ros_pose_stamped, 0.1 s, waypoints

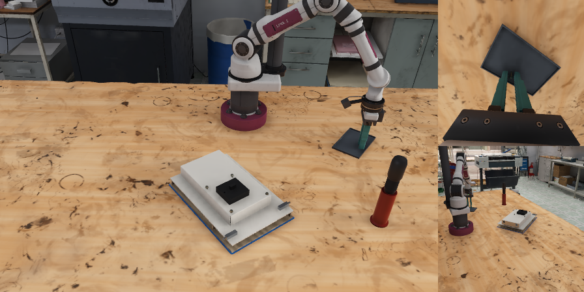R 163 395 15, 0 0 -100, -99 14 0, 14. Camera 1276 -46 815, -80 -3 -60, -4 100 0
pose: {position: {x: 0.1630, y: 0.3946, z: 0.0150}, orientation: {x: -0.654, y: 0.757, z: 0.000, w: 0.001}}
gripper: {position: 0.0143}

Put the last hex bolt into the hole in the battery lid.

pose: {position: {x: 0.1630, y: 0.3946, z: 0.0150}, orientation: {x: -0.654, y: 0.757, z: 0.000, w: 0.002}}
